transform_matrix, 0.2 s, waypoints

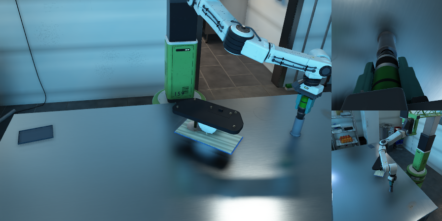R 739 389 141, 0 0 -100, 87 49 0, 36. Base. Camera 1739 -353 844, -83 12 -55, 14 99 0
matrix: -0.491 0.871 0.001 0.739 0.871 0.491 -0.003 0.389 -0.003 -0.001 -1.000 0.141; gripper: 0.036
base: 0.000 0.000 0.000

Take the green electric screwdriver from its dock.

matrix: -0.491 0.871 0.001 0.739 0.871 0.491 -0.003 0.389 -0.003 -0.001 -1.000 0.168; gripper: 0.000
